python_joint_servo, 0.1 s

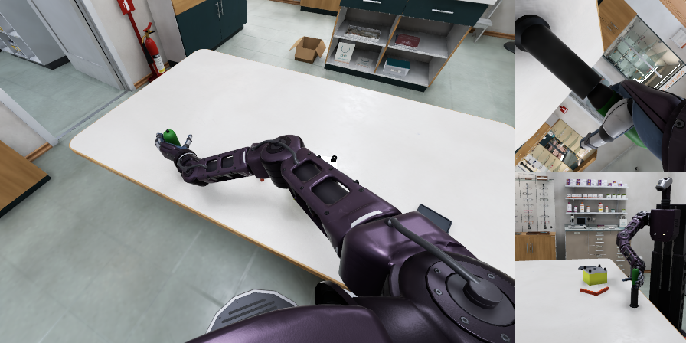R joints 68 5 -110 61 -32 -43 32, 674 75 900, 96 -25 -9, 24 96 -11, 75, tips 12 -4 104, 18 83 105, 3 83 105, -10 83 102, -23 82 89. Torso joints 687. Base. Head -18 54. Camera 121 -24 1398, 56 -18 -81, -31 -95 0
arm.servo_j([1.181, 0.085, -1.912, 1.062, -0.558, -0.754, 0.564])
arm.gripper.move(0.075)
arm.move_thumb(0.012, -0.004, 0.104)
arm.move_index(0.018, 0.083, 0.105)
arm.move_middle(0.003, 0.083, 0.105)
arm.move_ring(-0.010, 0.083, 0.102)
arm.move_little(-0.023, 0.082, 0.089)
torso.move(0.687)
base.move(0.000, 0.000, 0.000)
head.move(-0.316, 0.941)

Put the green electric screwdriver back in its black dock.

arm.servo_j([1.179, 0.102, -1.912, 1.130, -0.540, -0.801, 0.530])
arm.move_thumb(0.012, -0.005, 0.104)
arm.move_ring(-0.010, 0.084, 0.102)
arm.move_little(-0.024, 0.083, 0.089)
